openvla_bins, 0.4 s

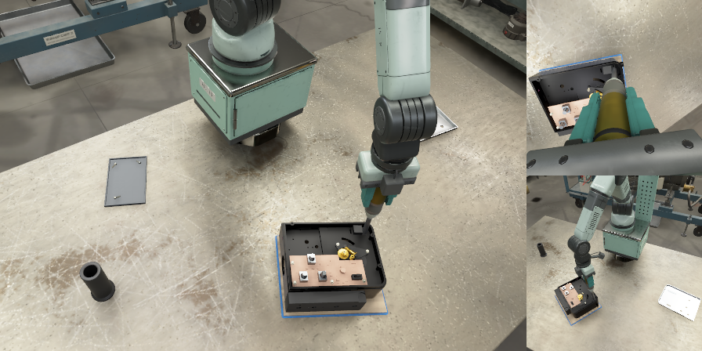R 222 43 770, 5 58 81, 100 -9 0, 33. Camera 829, 8 -60 -80

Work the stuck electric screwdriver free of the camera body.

128 128 128 128 128 128 0
